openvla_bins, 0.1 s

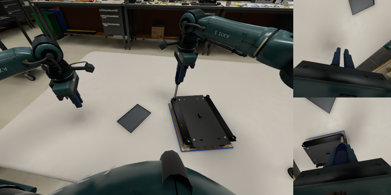R 144 -91 526, 1 71 71, -8 -71 70, 29. L -267 20 475, 0 70 71, 26 69 -68, 12. Base. Head 10 45. Camera 1262, 0 -71 -71

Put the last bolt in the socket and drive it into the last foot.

128 128 128 128 128 128 0 128 128 128 128 128 128 28 128 128 128 128 128
